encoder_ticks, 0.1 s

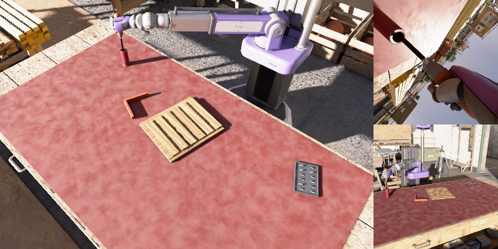R joints 40 97 187 -52 -29 -42, 632 -633 246, -17 -98 -10, 97 -15 -18, 0, tips 34 66 102, 19 33 77, 6 28 74, -8 26 71, -19 29 72. Torso joints 480. Base. Camera 1446 572 1092, -48 -41 -77, -64 77 0
2499,3153,187,1461,1713,1569,0,34,66,102,19,33,77,6,28,74,-8,26,71,-19,29,72,480,0,0,2048

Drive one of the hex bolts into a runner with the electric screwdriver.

2499,3174,191,1492,1699,1537,0,32,72,98,19,29,64,6,28,70,-8,26,57,-16,28,52,480,0,0,2048
